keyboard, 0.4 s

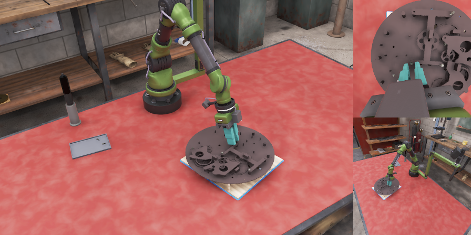R 150 852 1016, 20 97 -15, -53 -2 -85, 17. Camera 917, -4 59 81, 100 6 0

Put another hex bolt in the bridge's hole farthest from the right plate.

> r3
